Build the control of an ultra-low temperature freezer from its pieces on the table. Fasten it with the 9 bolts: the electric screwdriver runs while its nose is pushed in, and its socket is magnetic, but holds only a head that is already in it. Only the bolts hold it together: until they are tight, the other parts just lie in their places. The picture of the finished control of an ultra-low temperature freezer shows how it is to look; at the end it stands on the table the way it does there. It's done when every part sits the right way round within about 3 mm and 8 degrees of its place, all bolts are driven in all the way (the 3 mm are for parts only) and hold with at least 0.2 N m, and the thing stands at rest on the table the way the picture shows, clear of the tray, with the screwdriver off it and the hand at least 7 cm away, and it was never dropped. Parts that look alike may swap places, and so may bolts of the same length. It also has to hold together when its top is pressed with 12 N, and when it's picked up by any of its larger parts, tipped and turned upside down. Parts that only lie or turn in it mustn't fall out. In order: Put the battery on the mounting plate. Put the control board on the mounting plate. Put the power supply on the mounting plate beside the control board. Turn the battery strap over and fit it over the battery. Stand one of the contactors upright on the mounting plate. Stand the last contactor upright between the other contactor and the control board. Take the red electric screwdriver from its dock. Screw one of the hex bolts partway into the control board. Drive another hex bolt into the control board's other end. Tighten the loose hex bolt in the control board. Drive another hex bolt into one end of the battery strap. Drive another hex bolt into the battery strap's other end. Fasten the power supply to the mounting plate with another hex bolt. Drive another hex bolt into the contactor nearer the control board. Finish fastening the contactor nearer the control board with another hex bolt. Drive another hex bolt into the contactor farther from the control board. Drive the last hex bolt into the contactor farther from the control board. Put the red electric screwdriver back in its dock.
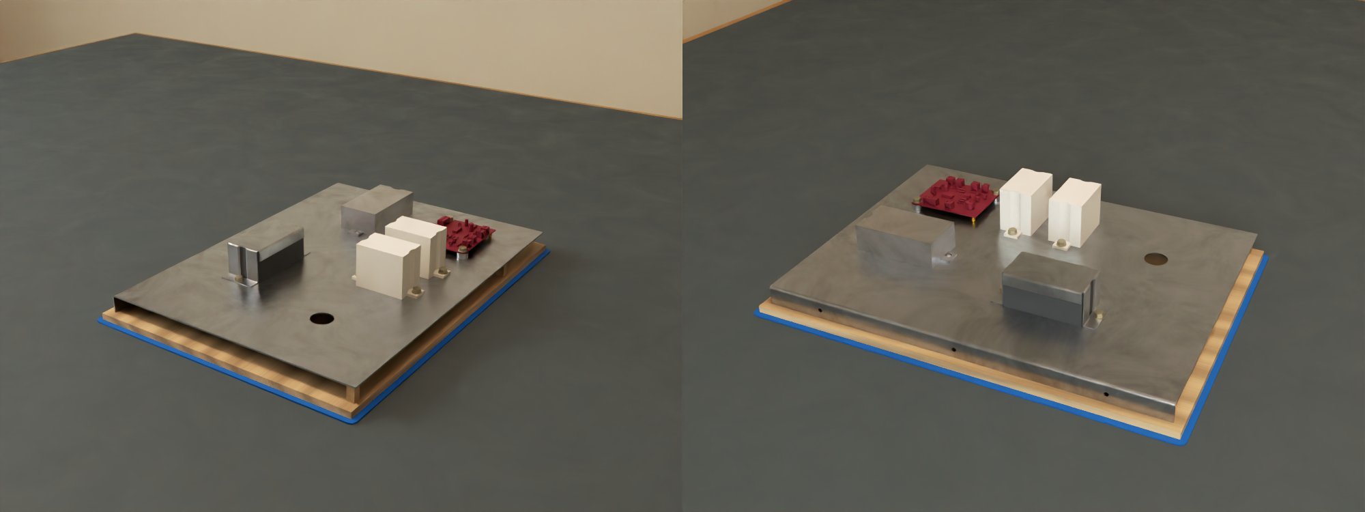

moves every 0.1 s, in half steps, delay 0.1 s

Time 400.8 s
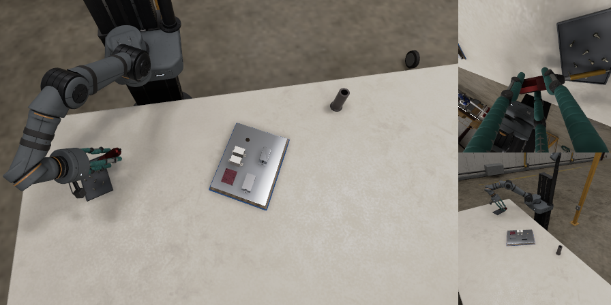C567 R396732343533582546450557435045e393656361

R507490502
R504490501
hold
hold
hold
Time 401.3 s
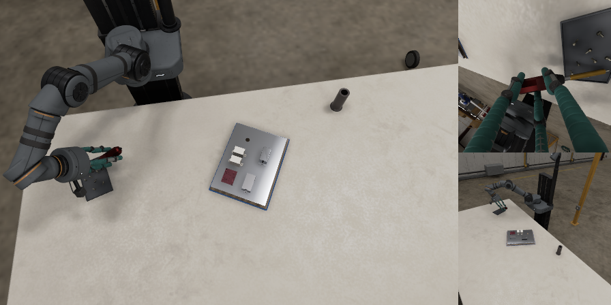C567 R397731343534582546450557435045e394656362

hold
hold
hold
hold
hold
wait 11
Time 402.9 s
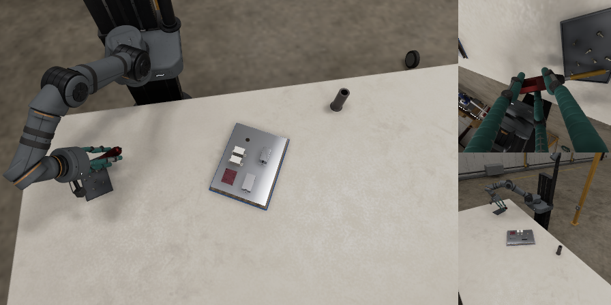C567 R397731343534582546450557435045e394656362

hold
hold
hold
hold
hold
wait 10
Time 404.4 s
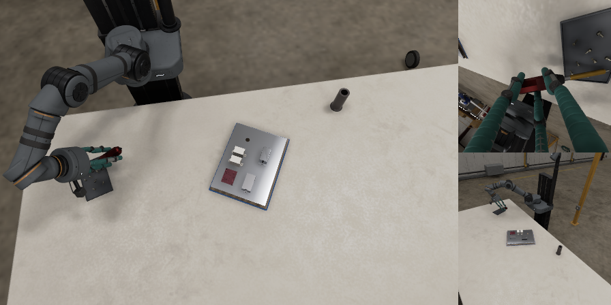C567 R397731343534582546450557435045e394656362

hold
hold
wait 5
R502498501
R505494503
R507492502
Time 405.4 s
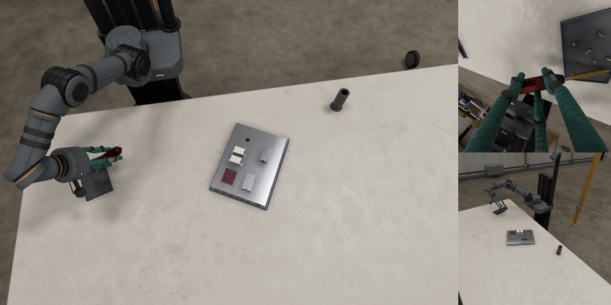C567 R397731343534582546450557435045e394656362

R506486500
R506470500499500498500
R513452501498502494500
R537442498498508484500
R565440495498514476500
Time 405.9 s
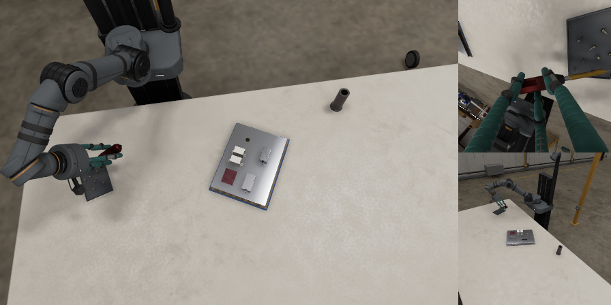C567 R400723343537582544451558435045e394651365

R587446491499514471500
R597454490500514469500
R601464491500514469500
R601468489499516471500
R605468490500516471500
